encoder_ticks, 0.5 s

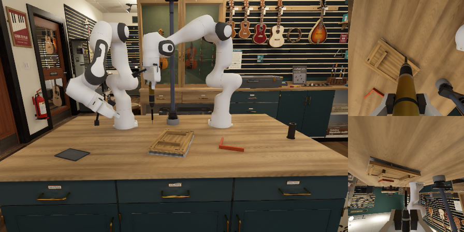R joints -29 2 18 145 44 73 30, 427 -310 187, -27 74 -62, -94 -34 0, 12. L joints 32 3 26 115 -1 61 -7, 360 -123 334, 0 -2 -100, -92 -40 0, 31. Camera 1476 -18 463, -97 2 -26, 2 100 -1
1720,2065,2248,3694,2547,2881,2393,12,2418,2085,2344,3356,2034,2742,1966,31

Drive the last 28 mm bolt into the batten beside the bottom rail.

1697,1791,2364,3799,2297,2636,2619,9,2408,1900,2319,3594,2125,2680,1877,0
